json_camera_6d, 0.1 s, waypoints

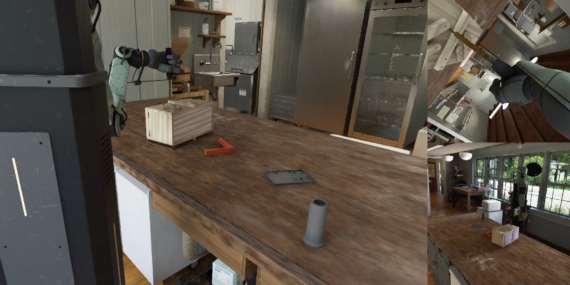R -124 -334 1238, 99 9 -10, 13 -27 95, 0, tips 44 76 123, 27 49 78, 7 48 78, -13 45 71. Base. Camera 425, 2 -95 -32
{"arm": {"position": [-0.124, -0.334, 1.238], "rotation": [-0.062, 0.958, 0.279, 0.126, -0.270, 0.955], "gripper": 0.000, "thumb": [0.044, 0.076, 0.123], "index": [0.027, 0.049, 0.078], "middle": [0.007, 0.048, 0.078], "ring": [-0.013, 0.045, 0.071]}, "base": [0.000, 0.000, 0.000]}

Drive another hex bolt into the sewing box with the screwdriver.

{"arm": {"position": [-0.124, -0.331, 1.237], "rotation": [-0.068, 0.961, 0.267, 0.124, -0.258, 0.958], "gripper": 0.000, "thumb": [0.043, 0.079, 0.121], "index": [0.028, 0.056, 0.070], "middle": [0.007, 0.056, 0.072], "ring": [-0.013, 0.049, 0.068]}, "base": [0.000, 0.000, 0.000]}
